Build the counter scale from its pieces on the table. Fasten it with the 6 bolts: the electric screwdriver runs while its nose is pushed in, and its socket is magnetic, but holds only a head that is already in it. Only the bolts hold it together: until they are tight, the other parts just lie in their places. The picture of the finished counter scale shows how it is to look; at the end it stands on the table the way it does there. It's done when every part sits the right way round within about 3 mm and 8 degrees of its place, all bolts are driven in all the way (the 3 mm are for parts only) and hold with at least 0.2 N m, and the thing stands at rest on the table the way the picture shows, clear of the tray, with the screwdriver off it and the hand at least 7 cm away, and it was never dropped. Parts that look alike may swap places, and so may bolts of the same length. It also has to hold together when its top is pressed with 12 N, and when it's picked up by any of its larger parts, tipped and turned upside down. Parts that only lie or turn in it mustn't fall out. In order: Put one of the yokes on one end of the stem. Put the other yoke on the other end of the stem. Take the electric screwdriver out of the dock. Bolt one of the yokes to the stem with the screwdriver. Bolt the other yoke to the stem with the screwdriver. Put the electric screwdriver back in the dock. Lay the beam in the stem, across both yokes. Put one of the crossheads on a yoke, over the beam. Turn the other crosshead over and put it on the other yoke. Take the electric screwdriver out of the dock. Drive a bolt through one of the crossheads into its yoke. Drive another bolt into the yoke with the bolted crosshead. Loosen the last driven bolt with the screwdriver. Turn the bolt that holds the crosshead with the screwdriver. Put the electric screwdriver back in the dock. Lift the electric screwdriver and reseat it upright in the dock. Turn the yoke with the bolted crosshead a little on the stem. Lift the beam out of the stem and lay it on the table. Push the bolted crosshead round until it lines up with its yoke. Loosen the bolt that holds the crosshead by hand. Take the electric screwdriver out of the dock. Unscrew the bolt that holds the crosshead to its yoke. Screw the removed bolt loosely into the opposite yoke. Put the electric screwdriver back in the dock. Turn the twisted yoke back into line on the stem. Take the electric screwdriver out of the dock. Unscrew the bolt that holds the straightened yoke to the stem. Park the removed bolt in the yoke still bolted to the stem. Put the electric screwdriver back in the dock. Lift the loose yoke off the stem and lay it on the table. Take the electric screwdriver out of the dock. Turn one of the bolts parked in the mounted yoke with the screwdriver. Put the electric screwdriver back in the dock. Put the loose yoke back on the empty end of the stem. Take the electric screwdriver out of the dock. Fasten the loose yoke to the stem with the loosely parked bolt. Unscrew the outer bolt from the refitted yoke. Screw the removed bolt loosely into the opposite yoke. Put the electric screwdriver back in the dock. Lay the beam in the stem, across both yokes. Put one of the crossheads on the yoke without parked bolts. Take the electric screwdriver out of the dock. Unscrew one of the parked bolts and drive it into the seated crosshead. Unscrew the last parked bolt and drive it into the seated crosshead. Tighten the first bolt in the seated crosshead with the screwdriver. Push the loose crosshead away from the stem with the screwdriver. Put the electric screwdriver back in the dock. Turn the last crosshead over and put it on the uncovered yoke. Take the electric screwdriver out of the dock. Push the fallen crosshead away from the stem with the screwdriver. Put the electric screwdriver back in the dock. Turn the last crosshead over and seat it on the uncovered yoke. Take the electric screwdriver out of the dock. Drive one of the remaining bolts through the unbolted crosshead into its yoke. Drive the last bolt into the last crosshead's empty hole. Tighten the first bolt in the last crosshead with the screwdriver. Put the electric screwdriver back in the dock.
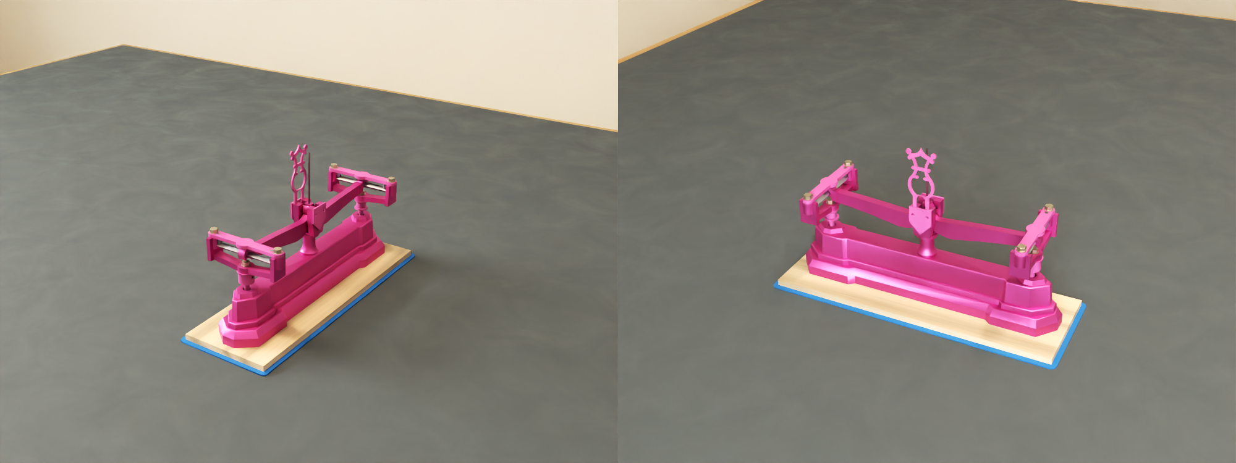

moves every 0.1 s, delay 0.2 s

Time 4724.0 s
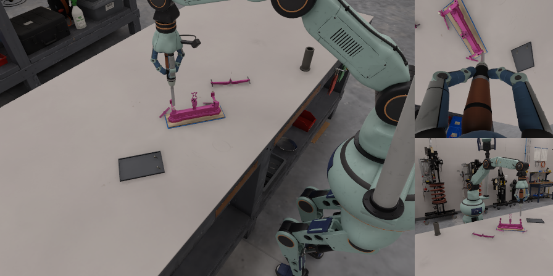C546 R466652464497600499425497434022t500475645i514508644m485508644e549576436

R500500501499533500500t498529484
R500500501499532499500t498529484
R500499501499533499500t498529484
R500499502499533500500t498529484
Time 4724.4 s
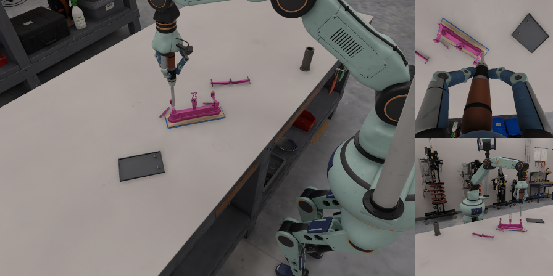C546 R466653465498600499402498478022t500475645i514508644m485508644e549577436

R501500502499532500500t498529484
R501500501499533500500t498529484
R501500501499533500500t498529484
R501500501499533499500t498529484
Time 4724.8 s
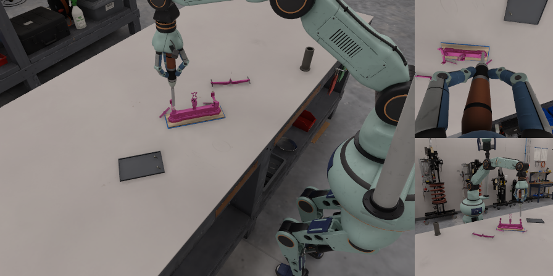C546 R466653466498600499404498528022t500475645i514508644m485508644e549577436

R501500501499532499500t498529484
R501500501500533500500t498529484
R502500501500533500500t498529484
R502499500499533499500t498529484
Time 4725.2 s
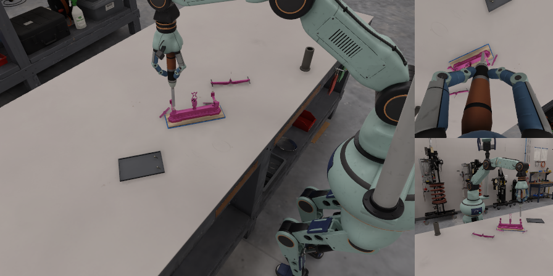C546 R467653466498600499425499566022t500475645i514508644m485508644e549577436

R502499500499533499500t498529484
R501500500499533500500t498529484
R501500500499533500500t498529484
R501499500499533499500t498529484
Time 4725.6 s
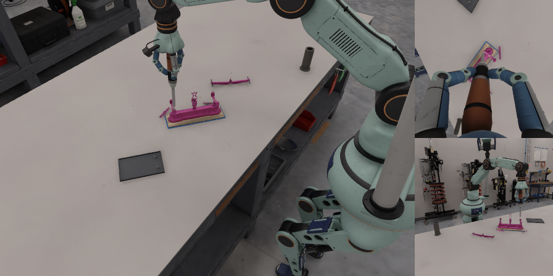C546 R467654466499600499467500594022t500475645i514508644m485508644e549577436

R501500500499532499500t498529484
R501500499499532499500t498529484
R501500499500533499500t498529484
R500500499500533500500t498529484
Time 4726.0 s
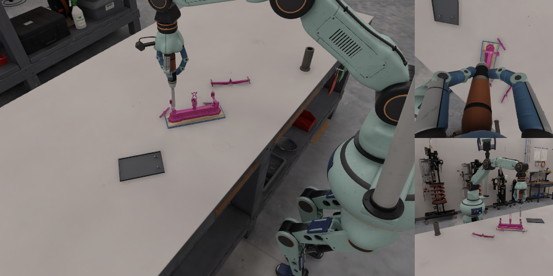C546 R468654466500600498522502597022t500475645i514508644m485508644e549577437

R500500499500533500500t498529484i480487485
R501499499499533499500t498529484
R501500499499532499500t498529484
R500500499500532499500t498529484
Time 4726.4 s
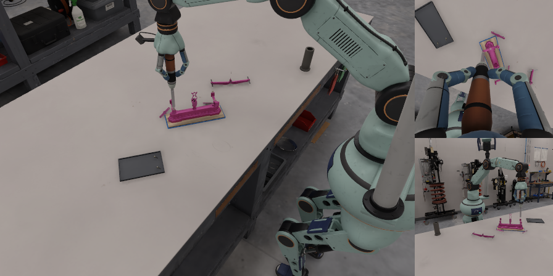C546 R468654466500600498567502574022t500475645i514508644m485508644e549577437

R500500498500533499500t498529484
R500500498499532500500t498529484
R501500499499528500500t498529484
R501500500500523499500t498529484
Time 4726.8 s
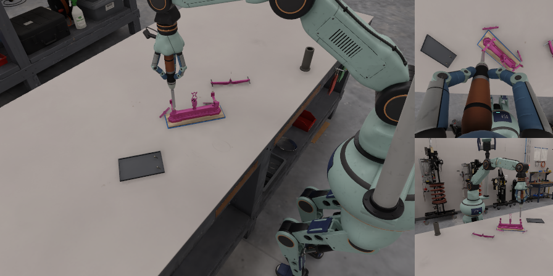C546 R468655465500600498592501539022t500475645i514508644m485508644e549577436

R500499499500516499500t498529484
R500499499500510500500t498529484
Rt498529484
R500499500500501500500t498529484
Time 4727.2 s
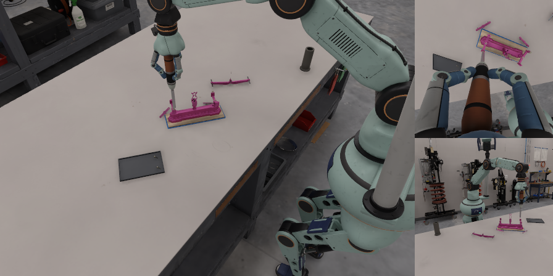C546 R468655465500600497600500507022t500475645i514508644m485508644e549577436

Rt498529484
Rt498529484
Rt498529484
Rt498529484
Rt498529484
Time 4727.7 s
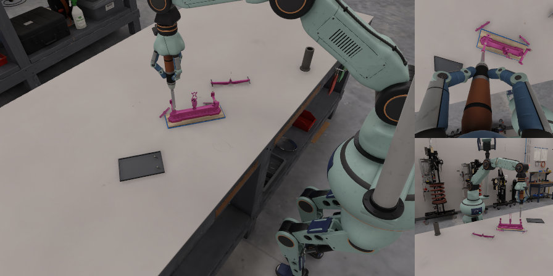C546 R468655465500600497600500506022t500475645i514508644m485508644e549577436

Rt498529484
Rt498529484
Rt498529484
Rt498529484
Rt498529484
Rt498529484i481486486
Rt498529484
Rt498529484
Rt498528485
Rt498528485
Rt498529485
Rt498529484
Rt498529484
Rt498529484i480487486
Rt498529484
Rt498529484
Rt498529484
Rt498529484
Rt498529484
Rt498529484
Rt498529484
Rt498529484
Rt498529484
Rt498529484m528474472
Rt498529484
Rt498529484
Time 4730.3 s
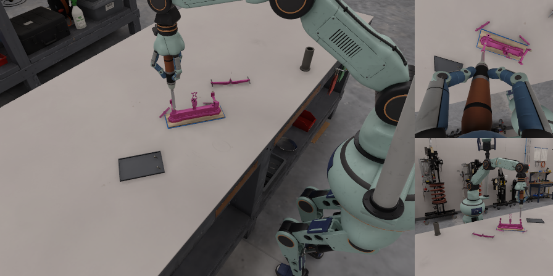C546 R468655465500600497600500506022t500475645i514508644m485508644e549577436

Rt498529484m528475473
Rt498529484
Rt498529484
Rt498529484m528474472
Rt498529484
Rt498529484
Rt498529484m528475473
Rt498529484
Rt498529484
Rt498529484
Rt498529484i481487486
R500500500t498529484
R499501501t498529484
R499502501t498529484m528474472
R499503501t498529484
R499503501t498529484m528474473
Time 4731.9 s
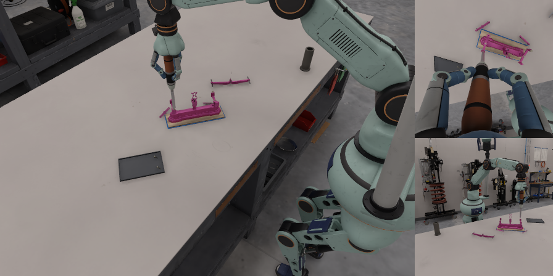C546 R468655465500600497600500506022t500475645i514508644m485508644e548578437

R500503500t498529484
R500503500t498529484
R500503500t498529484m528474472
R500499500t498529484m528474473
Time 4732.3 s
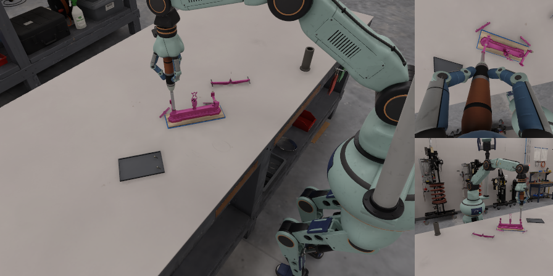C546 R468657465500600497600500506022t500475645i514508644m485508644e548578437

Rt498528484m527475474
Rt498529484m528474473
Rt498529483m528474472
Rt498529484
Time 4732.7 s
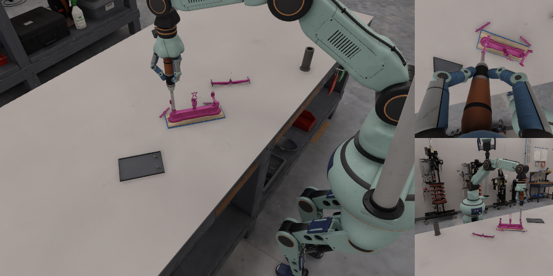C546 R467657465500600497600500506022t500475645i514508644m485508644e548579437

Rt498529484m528474473
Rt498529484
Rt498529484
Rt498529484
